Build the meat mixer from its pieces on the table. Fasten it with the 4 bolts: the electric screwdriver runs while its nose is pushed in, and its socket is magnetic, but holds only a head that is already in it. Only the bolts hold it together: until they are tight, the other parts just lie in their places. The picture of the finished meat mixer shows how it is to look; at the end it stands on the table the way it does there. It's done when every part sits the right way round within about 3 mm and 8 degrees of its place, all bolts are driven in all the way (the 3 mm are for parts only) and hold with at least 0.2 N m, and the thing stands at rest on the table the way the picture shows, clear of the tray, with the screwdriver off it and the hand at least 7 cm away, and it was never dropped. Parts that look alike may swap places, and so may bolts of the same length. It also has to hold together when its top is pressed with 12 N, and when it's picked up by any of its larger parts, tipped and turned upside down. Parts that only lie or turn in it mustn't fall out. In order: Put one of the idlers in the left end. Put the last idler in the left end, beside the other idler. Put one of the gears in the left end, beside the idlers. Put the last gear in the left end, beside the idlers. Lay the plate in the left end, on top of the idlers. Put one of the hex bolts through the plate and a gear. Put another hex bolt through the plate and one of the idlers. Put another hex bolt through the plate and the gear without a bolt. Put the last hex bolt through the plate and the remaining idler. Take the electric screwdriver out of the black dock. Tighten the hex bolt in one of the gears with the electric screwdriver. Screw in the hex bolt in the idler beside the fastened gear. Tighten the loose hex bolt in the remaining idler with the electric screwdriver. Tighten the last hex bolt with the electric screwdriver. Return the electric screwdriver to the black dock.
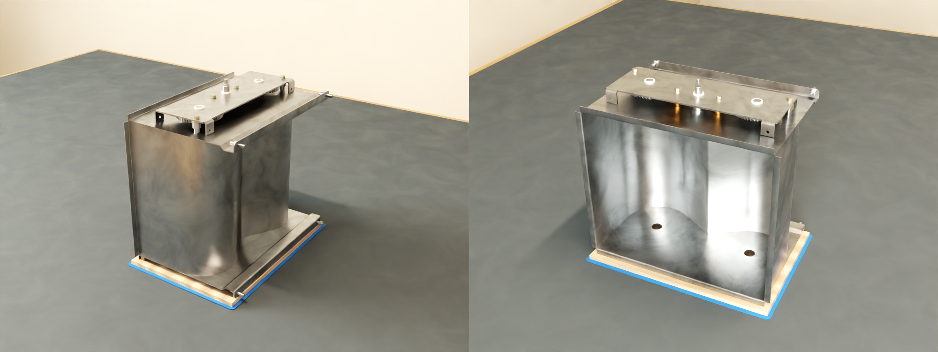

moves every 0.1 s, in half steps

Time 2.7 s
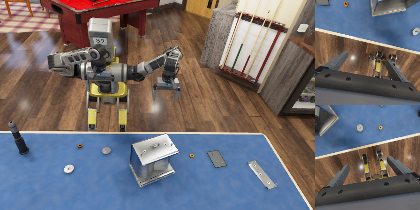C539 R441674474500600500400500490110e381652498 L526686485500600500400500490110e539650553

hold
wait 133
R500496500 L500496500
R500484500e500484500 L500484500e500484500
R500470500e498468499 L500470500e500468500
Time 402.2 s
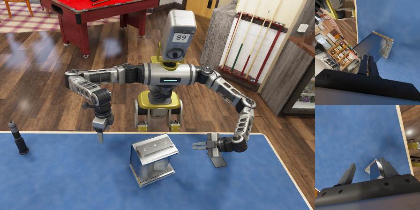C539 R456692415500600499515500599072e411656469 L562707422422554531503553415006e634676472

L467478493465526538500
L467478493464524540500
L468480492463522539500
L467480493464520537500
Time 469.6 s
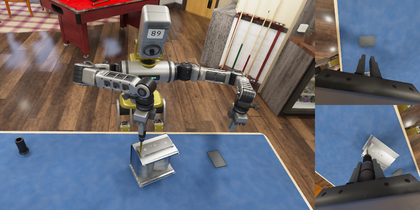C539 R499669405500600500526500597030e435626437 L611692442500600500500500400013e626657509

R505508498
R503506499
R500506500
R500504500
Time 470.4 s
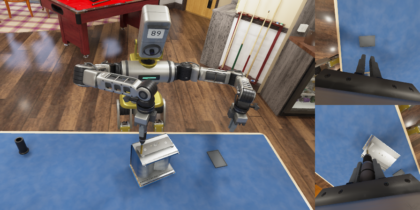C539 R500671405500600500526500596030e436627436 L611692442500600500500500400013e626657509

R502510501
R503510499
R503512499
R502514501
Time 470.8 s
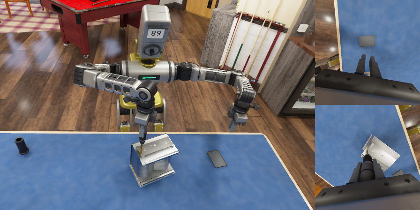C539 R500672405500600500526500597030e436627436 L611692442500600500500500400013e626657509

R502514501
R500514500
R501516498
R501518498
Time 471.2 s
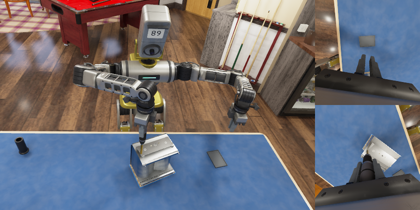C539 R499672405500600500526500597030e435628436 L611692442500600500500500400013e626657509

R503520499
R501522498
hold
R501522498
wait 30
R501524498
hold
R501526498
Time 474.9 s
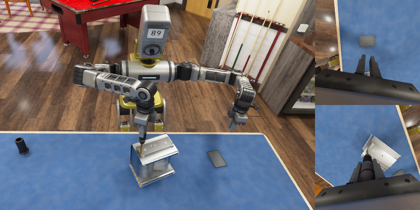C539 R499672405500600499526501597030e435628436 L611692442500600500500500400013e626657509

hold
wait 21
R502522496
R502518496
R501508498
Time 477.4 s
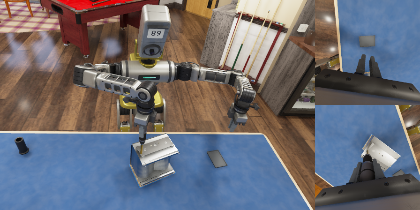C539 R499672405500600500526500597030e435628436 L611692442500600500500500400013e626657509

R498500499
R493494501
R490494501
R490496501
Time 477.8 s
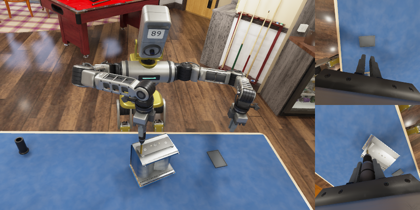C539 R499671405502600500525499597030e434628436 L611692442500600500500500400013e626657509

R490496501
hold
hold
hold
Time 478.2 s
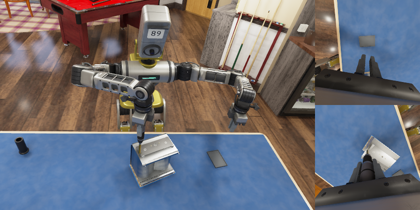C539 R497671405500600500525499597030e433627436 L611692442500600500500500400013e626657509

hold
hold
hold
hold
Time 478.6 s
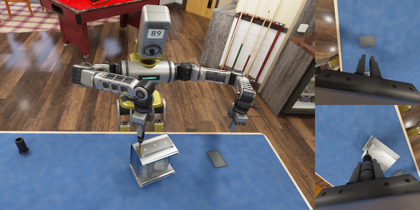C539 R498670405500600500525500597030e433627436 L611692442500600500500500400013e626657509

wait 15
R502498501
R507496499
R510494499
R510498499
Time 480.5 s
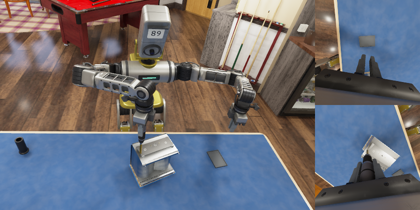C539 R499670405500600500526499597030e435627436 L611692442500600500500500400013e626657509

R506502501
R502504501
R500504500
R501504498
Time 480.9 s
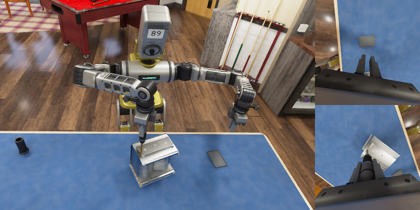C539 R499671405501600500525499597030e435627436 L611692442500600500500500400013e626657509

R502506496
R504508497
R503508499
R500510500
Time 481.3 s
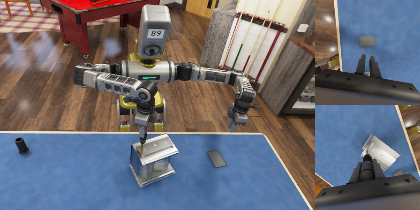C539 R500671405500600501525499597030e436628436 L611692442500600500500500400013e626657509

R498510499
R499510497
R501512498
R501512498
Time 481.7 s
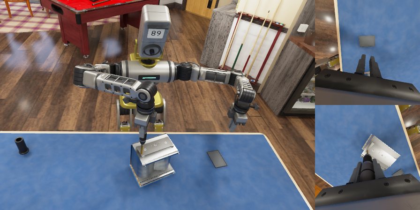C539 R500672405501600501526499597030e436628436 L611692442500600500500500400013e626657509

R501514498
R499514497
R499516497
R499518497
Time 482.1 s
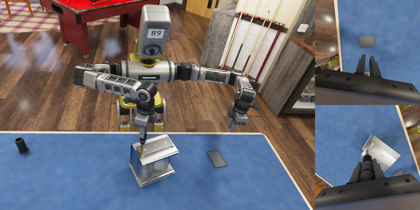C539 R500672405500600501526499597030e436628436 L611692442500600500500500400013e626657509

R499520497
hold
R499522497
hold
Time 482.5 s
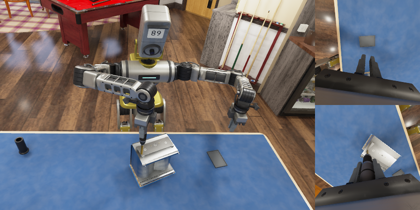C539 R500672405501600500525500597030e435628436 L611692442500600500500500400013e626657509

hold
hold
hold
hold
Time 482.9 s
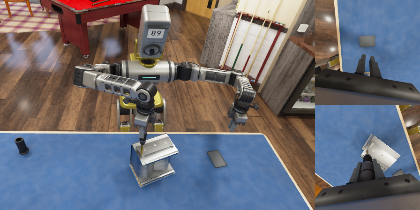C539 R500673405501600500525500597030e435629436 L611692442500600500500500400013e626657509

hold
hold
hold
hold
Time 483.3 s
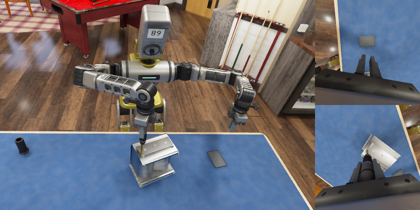C539 R500673405501600500525500597030e435629436 L611692442500600500500500400013e626657509

hold
hold
hold
hold
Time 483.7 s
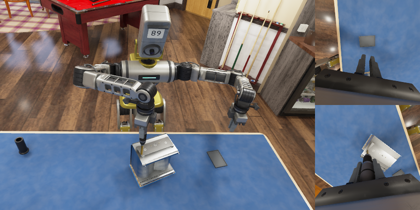C539 R500673405501600500525500597030e435629436 L611692442500600500500500400013e626657509

hold
hold
hold
hold
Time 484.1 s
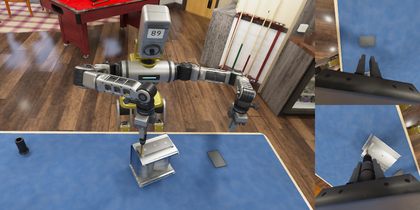C539 R500673405501600500525499597030e435629436 L611692442500600500500500400013e626657509

hold
hold
hold
hold
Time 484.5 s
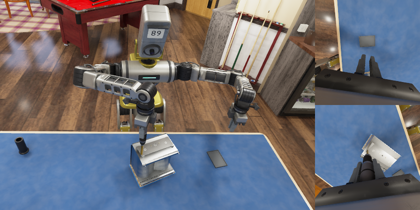C539 R500673405501600500525499597030e435629436 L611692442500600500500500400013e626657509

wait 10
R499514497
R499510497
R499504497
R500496500
R502484505
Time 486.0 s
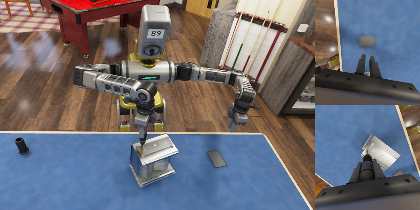C539 R500672405501600500525499597030e435628436 L611692442500600500500500400013e626657509

R507474513
R516466529e509476512
R524472540
R528484545
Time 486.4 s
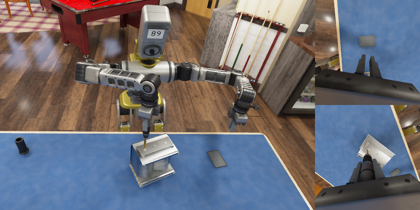C539 R503667411500600500525500597030e437625438 L611692442500600500500500400013e626657509

R528494545500502500500
R523502538
R516506525
R508504511
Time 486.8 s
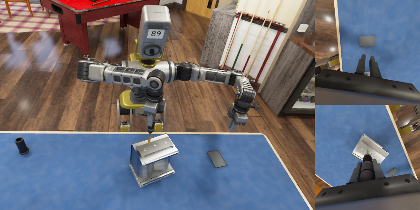C539 R508667418500600500526500596030e439623438 L611692442500600500500500400013e626657509

hold
hold
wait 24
R502500501
R504504500
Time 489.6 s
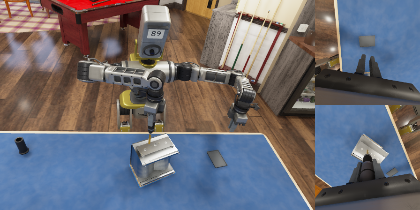C539 R508668418500600500526500596030e439623438 L611692442500600500500500400013e626657509

R508508498
R511510497
R511510497
R507508499
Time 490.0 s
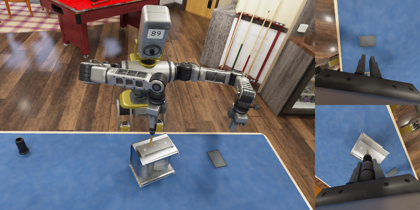C539 R510670417500600500526500596030e441624438 L611692442500600500500500400013e626657509

R502506501
R500504500
R500504500
R500506500
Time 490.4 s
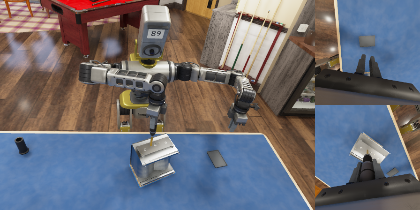C539 R510671417501600500526500596030e441625437 L611692442500600500500500400013e626657509

R500508500
R499506502
R499508502500500500500
R500510500
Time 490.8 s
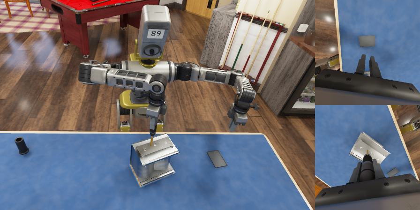C539 R510672418501600499526500596030e441625437 L611692442500600500500500400013e626657509

R498510499
R498512499
R498512499
R500514500
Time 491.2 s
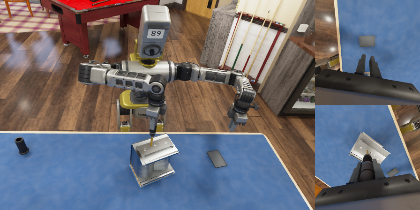C539 R510672418501600499526500596030e440625437 L611692442500600500500500400013e626657509

R500516500
R500518500
hold
R499520497
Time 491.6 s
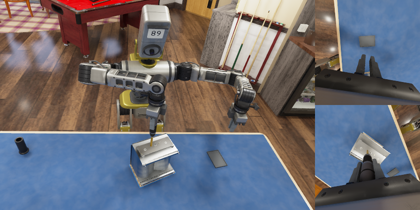C539 R510672418501600499526501596030e441625437 L611692442500600500500500400013e626657509

hold
hold
R498520499
hold
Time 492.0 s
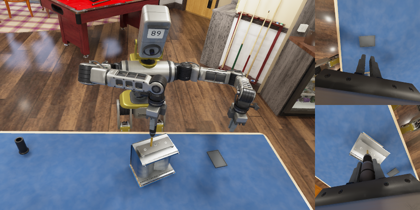C539 R510672418501600499526500596030e440625437 L611692442500600500500500400013e626657509

hold
hold
hold
hold
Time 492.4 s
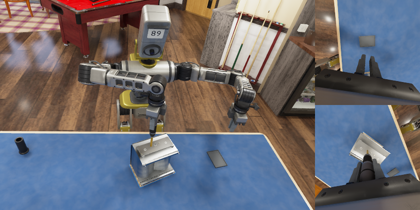C539 R510673418501600499526500596030e440625437 L611692442500600500500500400013e626657509

hold
hold
hold
hold
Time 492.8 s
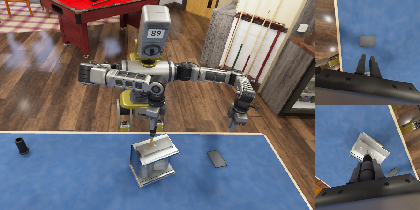C539 R510673418501600499526500596030e440625437 L611692442500600500500500400013e626657509

hold
hold
hold
hold
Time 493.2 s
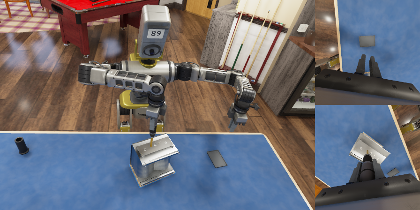C539 R510673418501600499526500596030e440625437 L611692442500600500500500400013e626657509

hold
hold
hold
hold
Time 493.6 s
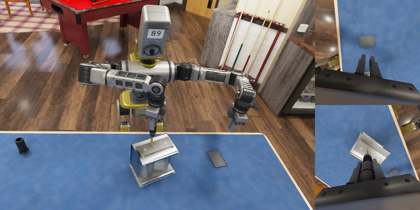C539 R510673418501600499526500596030e440625437 L611692442500600500500500400013e626657509

hold
hold
hold
hold
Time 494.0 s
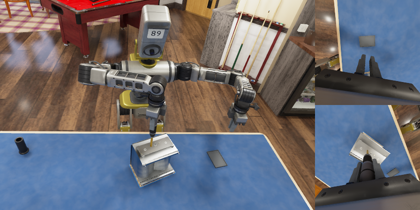C539 R510673418501600499526500596030e440625437 L611692442500600500500500400013e626657509

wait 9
R500512500
R500508500
R500498500
R502488501
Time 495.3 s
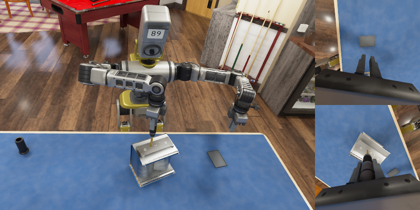C539 R510672417501600500526500596030e441625437 L611692442500600500500500400013e626657509

R508480507
R516470513
R527470522
R529482523
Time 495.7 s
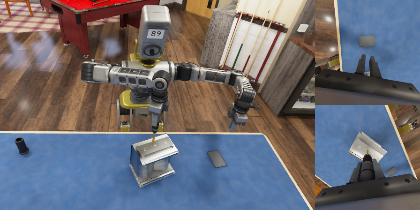C539 R513668420501600500526500596030e444623438 L611692442500600500500500400013e626657509

R525494521500498500500
R517500514
R510502508
hold
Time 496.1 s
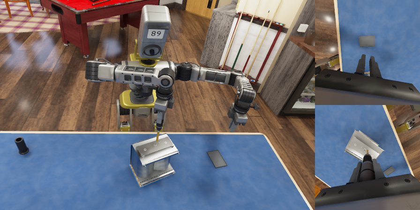C539 R517667423500600500526500597030e447622439 L611692442500600500500500400013e626657509

hold
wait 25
R502500501
R504502500
R508506498
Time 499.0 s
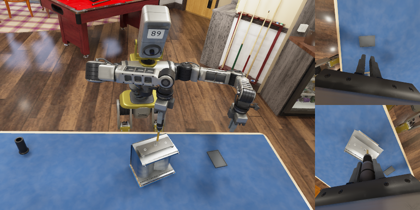C539 R518668423501600500526500597030e448623438 L611692442500600500500500400013e626657509

R511510497
R511510497
R505508498
R502506501
